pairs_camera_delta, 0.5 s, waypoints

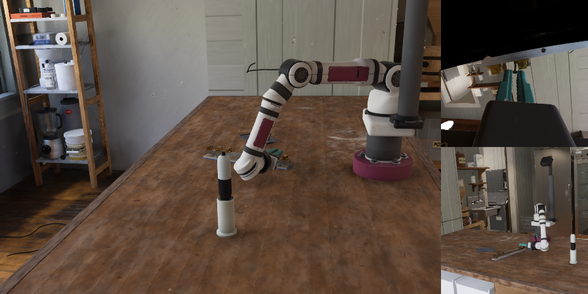R 182 16 1436, 45 -16 88, -85 -38 37, 6. Camera 516, -4 -95 -31

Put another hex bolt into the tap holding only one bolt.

position x=-1 y=+3 z=+1 grip=-1
